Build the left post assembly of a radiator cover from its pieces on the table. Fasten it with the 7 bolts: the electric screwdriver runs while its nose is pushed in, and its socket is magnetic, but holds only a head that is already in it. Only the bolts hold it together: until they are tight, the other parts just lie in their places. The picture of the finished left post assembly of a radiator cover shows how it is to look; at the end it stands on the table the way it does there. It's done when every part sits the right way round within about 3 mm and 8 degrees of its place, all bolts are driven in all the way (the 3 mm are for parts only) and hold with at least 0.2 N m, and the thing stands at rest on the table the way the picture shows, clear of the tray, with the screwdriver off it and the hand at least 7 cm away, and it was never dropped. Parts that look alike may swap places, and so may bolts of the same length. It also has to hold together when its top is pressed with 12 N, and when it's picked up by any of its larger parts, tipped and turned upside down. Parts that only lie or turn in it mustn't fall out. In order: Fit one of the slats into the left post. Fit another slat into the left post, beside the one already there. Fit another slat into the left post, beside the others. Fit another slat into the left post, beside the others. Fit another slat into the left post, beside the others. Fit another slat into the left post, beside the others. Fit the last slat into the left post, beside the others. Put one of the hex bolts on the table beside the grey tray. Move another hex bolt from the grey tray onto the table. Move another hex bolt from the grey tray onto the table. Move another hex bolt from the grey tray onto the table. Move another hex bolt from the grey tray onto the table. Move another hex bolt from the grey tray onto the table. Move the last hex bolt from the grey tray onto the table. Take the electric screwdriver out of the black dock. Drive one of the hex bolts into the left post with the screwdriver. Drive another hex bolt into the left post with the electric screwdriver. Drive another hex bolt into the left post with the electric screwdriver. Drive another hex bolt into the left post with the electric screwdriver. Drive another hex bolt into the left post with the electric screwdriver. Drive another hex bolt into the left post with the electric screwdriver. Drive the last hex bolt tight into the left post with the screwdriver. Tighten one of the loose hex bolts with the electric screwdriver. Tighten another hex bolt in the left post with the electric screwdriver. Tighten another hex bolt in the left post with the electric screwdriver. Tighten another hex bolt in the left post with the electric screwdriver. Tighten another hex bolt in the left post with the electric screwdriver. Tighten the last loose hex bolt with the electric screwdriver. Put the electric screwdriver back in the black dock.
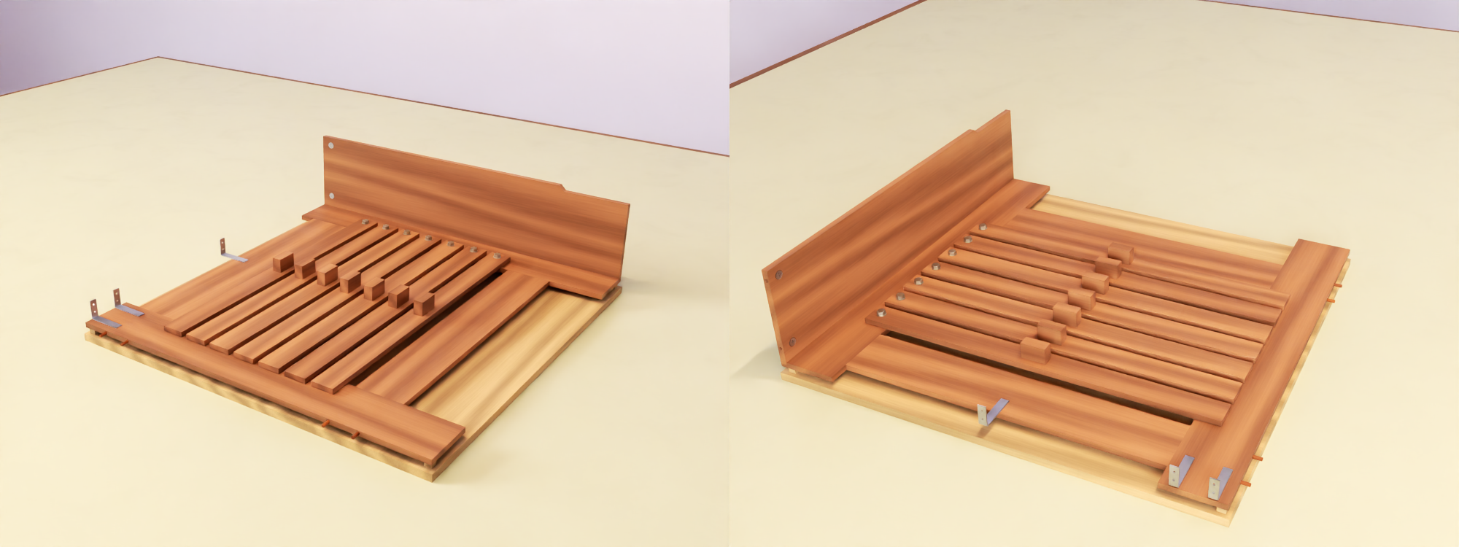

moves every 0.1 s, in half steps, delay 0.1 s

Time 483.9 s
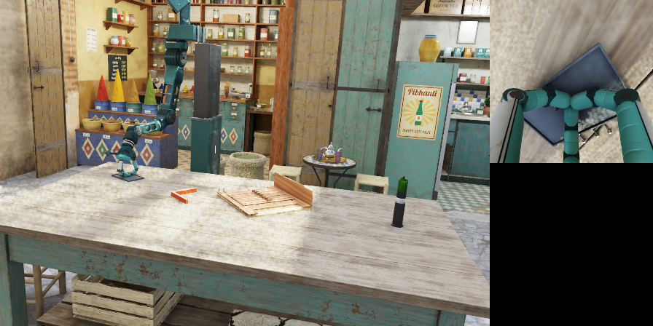C513 R354649771498600491529509595001t500491637i507504634m492505637e392580849

Ri498499502m500500499
Rt500504498i499500500m504498497
Rt500505497i499499499m506497497
hold
R499502502
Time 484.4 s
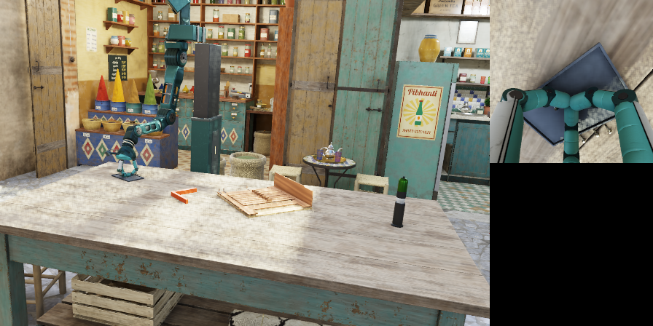C513 R354649771498600491529509595001t500490637i506503634m492505636e392580849

R499498502i498499499
R499494502i497498498m506497496
R500490500t500504497i496497497m506496495
R500486500t500505497i495497497m507496495
R500484500t500505496i494497496m508496494
